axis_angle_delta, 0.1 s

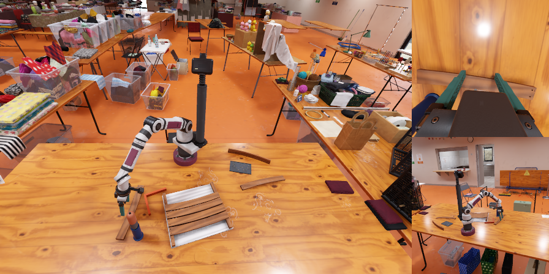R 503 68 40, 10 -13 -99, -74 -67 1, 69. Camera 667 728 979, -61 -50 -62, -66 75 5

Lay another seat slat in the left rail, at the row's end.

position: -0.1 0.3 1.2; rotation: -0.02 0.21 0.98 11.8; gripper: 5.6
